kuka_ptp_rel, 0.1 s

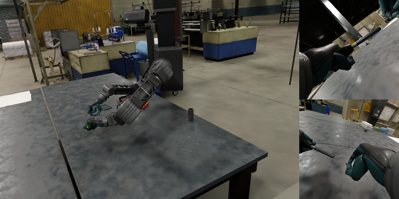R joints 30 17 -48 101 17 -64 51, 545 41 103, 4 35 -94, 98 16 10, 0, tips 18 39 106, 19 52 108, 7 44 65, -10 42 58. L joints 57 55 -103 114 -34 -75 107, 550 236 90, 68 18 -71, -73 2 -69, 0, tips 35 -64 103, 20 -38 68, 6 -37 67, -9 -34 61. Torso joints 341. Base. Camera 30 1483 772, 7 -93 -36, -100 -4 -8

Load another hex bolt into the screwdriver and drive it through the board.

R: PTP_REL {A1 -0.34, A2 0.56, A3 -0.53, A4 0.22, A5 -1.28, A6 1.51, A7 1.05}
L: PTP_REL {A1 0.27, A2 -1.79, A3 -0.52, A4 -0.97, A5 0.36, A6 -0.90, A7 0.02}
L: SET_ring({ring_x -0.4, ring_y -0.9, ring_z 1.0})
SET_torso({t1 1.8})
